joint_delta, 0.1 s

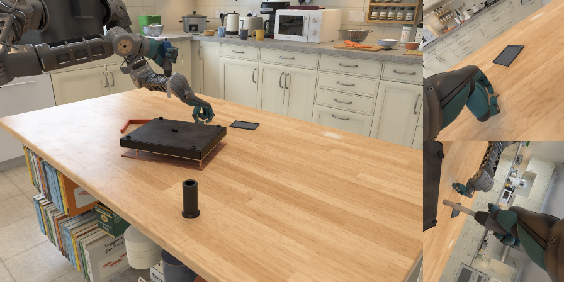R joints 56 52 -62 115 -92 24 82, 567 -44 321, 86 40 -31, -43 90 -3, 0, tips 64 97 78, 21 35 78, 6 29 63, -11 32 65. L joints 13 13 -32 95 -21 -93 92, 526 199 7, 13 -5 -99, -48 -88 -2, 2, tips 17 -35 106, 18 -60 108, 6 -43 74, -10 -40 66. Torso joints 361. Base. Camera 1170 -1088 521, -40 84 -38, 90 43 -1

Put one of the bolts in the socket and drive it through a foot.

R501500500500501502501500t501499502i500500495m499503495r500501496 L504503493491505505508501t500500500i500500500m500500501r500500501 B500500500
